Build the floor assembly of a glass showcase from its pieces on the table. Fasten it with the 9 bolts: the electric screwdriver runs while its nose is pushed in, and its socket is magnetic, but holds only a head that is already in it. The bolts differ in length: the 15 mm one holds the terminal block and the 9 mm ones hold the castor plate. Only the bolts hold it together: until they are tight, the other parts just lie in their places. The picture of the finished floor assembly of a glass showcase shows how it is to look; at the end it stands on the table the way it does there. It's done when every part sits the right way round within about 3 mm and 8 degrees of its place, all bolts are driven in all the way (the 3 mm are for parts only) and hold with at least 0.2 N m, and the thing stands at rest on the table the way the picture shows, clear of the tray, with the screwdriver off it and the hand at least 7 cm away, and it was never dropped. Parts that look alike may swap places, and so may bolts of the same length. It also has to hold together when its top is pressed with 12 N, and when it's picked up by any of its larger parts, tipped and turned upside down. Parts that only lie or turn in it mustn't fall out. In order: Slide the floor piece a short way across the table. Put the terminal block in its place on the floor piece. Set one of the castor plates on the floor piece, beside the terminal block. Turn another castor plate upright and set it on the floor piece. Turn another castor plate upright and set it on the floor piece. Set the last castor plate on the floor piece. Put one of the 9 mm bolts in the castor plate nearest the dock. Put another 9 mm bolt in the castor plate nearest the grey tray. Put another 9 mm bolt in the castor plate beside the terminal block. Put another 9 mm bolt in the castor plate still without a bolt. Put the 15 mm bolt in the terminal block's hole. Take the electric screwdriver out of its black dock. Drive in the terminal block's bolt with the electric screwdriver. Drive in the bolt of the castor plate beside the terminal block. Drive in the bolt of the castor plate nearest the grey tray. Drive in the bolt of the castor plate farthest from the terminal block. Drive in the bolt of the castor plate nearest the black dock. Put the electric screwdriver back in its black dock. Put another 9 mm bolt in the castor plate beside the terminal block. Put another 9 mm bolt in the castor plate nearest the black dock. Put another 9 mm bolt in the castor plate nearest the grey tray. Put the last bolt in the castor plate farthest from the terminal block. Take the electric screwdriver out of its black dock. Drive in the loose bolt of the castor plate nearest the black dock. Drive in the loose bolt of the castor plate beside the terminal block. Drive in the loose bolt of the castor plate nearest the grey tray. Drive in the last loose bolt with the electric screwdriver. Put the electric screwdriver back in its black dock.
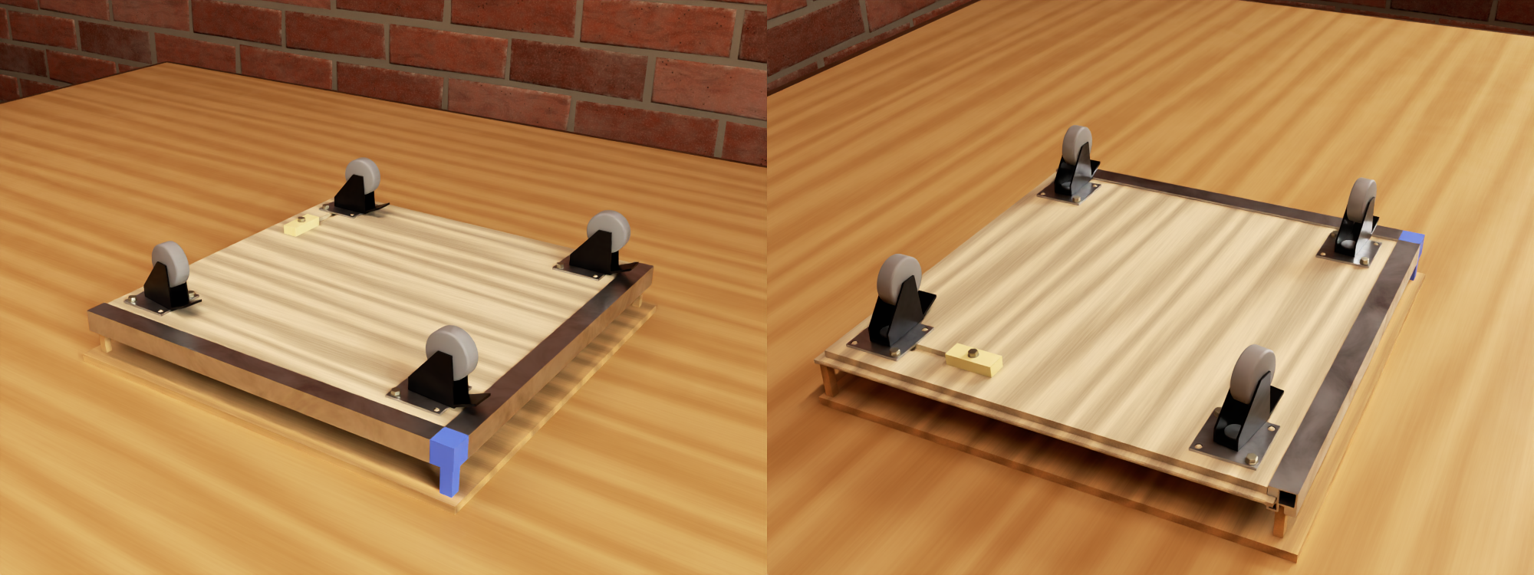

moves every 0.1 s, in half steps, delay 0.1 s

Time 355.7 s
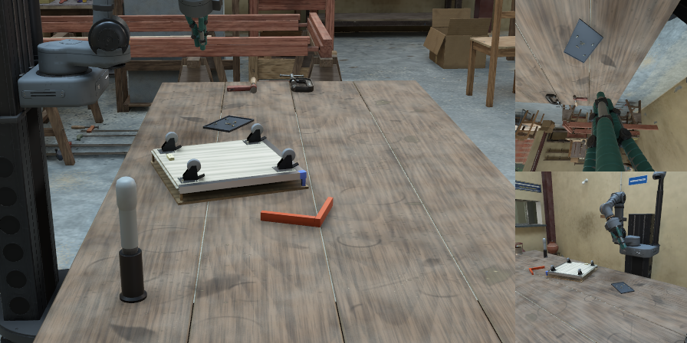C520 R456606812502583555430541441009e400521765

R487502440510552539500
R487502440510552539500
R488500439510550539500
R488500439511550540500
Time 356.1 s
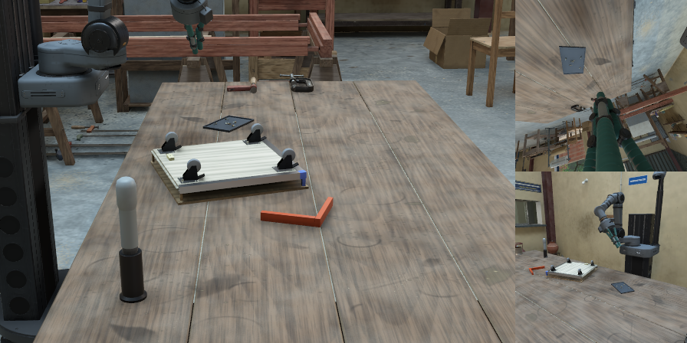C520 R453606799503579561404520479008e399521760

R487500440510550542500
R487500440511548543500
R488500439511548543500
R488500439510546544500
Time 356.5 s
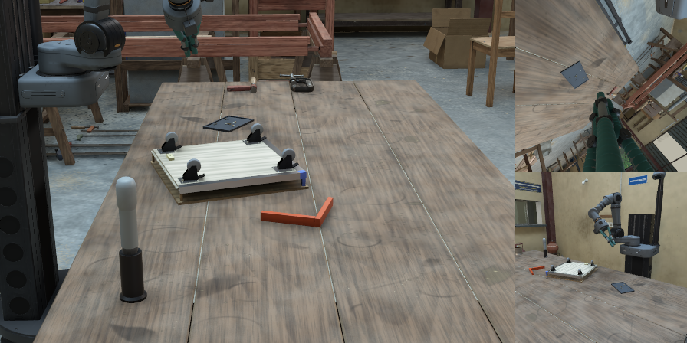C520 R450606785503574567402488518008e400521754

R487500440510546544500
R488500441512546546500
R488500441512544546500
R490500440511542547500
